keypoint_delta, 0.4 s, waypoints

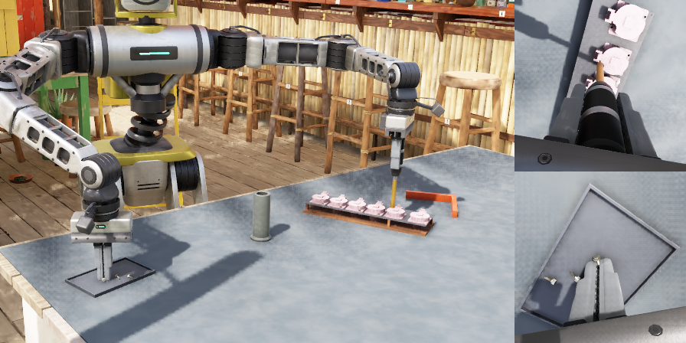R -285 574 1202, 0 100 0, -100 0 -10, 2. L 348 433 1560, 1 100 0, -39 0 -92, 30. Base. Camera 589, 1 29 96, 100 -2 0

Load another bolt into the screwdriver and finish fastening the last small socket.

R500500500496500499505500500 L500504500512500528488500472 B500500500
